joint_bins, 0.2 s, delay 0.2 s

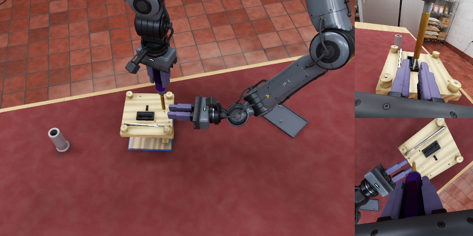R joints 95 -1 -112 102 -67 1 11, 361 52 331, 0 1 -100, 0 -100 -1, 29. L joints 34 42 -111 79 39 34 -129, 352 79 173, 33 -94 -9, -94 -33 0, 18. Torso joints 621. Base. Camera 874 406 1078, -47 -28 -84, -46 89 -4

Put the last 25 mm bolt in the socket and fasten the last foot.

130 147 124 148 130 121 127 52 140 150 114 155 110 109 117 57 129 128 128 128
